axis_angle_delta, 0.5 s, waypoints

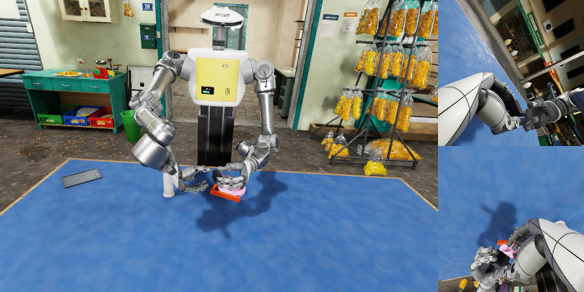R 691 -6 173, -49 86 -15, -8 -22 -97, 42, tips 14 22 134, 25 80 136, 7 80 135, -11 43 71. L 666 37 166, 29 -95 4, -94 -28 20, 29, tips 15 -28 134, 25 -73 135, 7 -73 135, -11 -46 62. Base. Camera 1391 39 628, -90 -1 -43, -3 100 5

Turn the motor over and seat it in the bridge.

right thumb: 0.0 0.0 0.0; index: 0.0 0.0 0.0; middle: 0.0 0.0 0.0; ring: 0.0 0.0 0.0
left position: 0.0 0.0 0.0; gripper: 1.4; thumb: 0.0 -0.7 -0.2; index: 0.0 0.3 -0.1; middle: 0.0 0.4 -0.1; ring: 0.0 0.1 0.1
